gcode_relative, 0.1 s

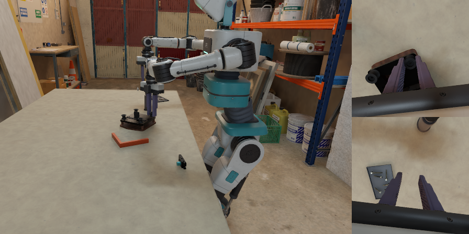R 441 -471 146, 0 0 -100, 97 24 0, 40. L 401 -84 55, 0 1 -100, -73 68 1, 26. Base. Camera 381 1245 491, -8 -94 -32, -100 7 4

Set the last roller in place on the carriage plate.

T2 G91 G1 X0.0 Y0.0 Z1.0 A0.0 B0.0 C0.0 S38.1
